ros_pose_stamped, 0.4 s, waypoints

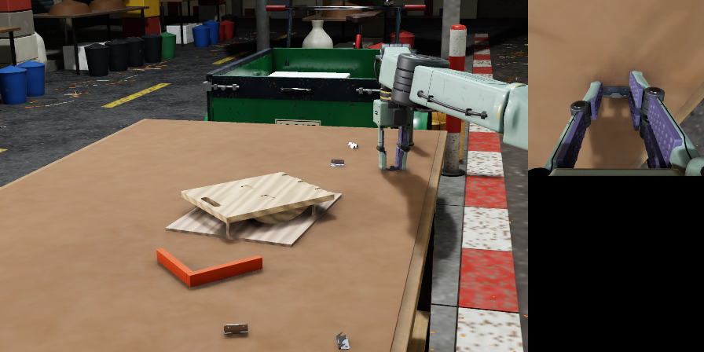R 556 -614 21, 0 0 -100, -90 -44 -1, 32. Base. Camera 382 1092 483, 27 -92 -28, -96 -27 -2
pose: {position: {x: 0.5561, y: -0.6145, z: 0.0215}, orientation: {x: -0.847, y: 0.531, z: -0.001, w: 0.002}}
gripper: {position: 0.0316}
base: {forward: 0.0000, left: 0.0000, turn_left: 0.000}

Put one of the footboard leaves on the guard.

pose: {position: {x: 0.5616, y: -0.5981, z: 0.0819}, orientation: {x: -0.863, y: 0.506, z: 0.000, w: 0.002}}
gripper: {position: 0.0239}
